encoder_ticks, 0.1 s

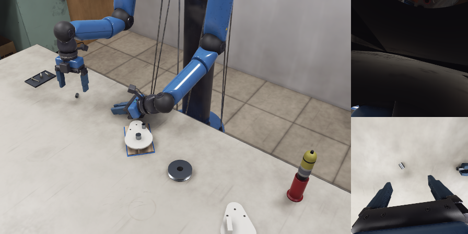R joints -4 12 97 2 -103 -15, 527 -174 80, 9 4 -100, -34 94 0, 94. L joints -2 1 75 71 -67 84, 480 7 19, 27 -88 -39, 96 29 0, 14. Torso joints 677. Base. Camera 1134 788 818, -61 -46 -65, -60 80 0
1998,2189,3146,2066,875,1874,94,2025,2057,2904,2851,1281,3002,14,677,0,0,2048

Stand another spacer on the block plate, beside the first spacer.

1998,2189,3146,2066,875,1874,94,2025,2056,2909,2850,1280,3006,0,677,0,0,2048
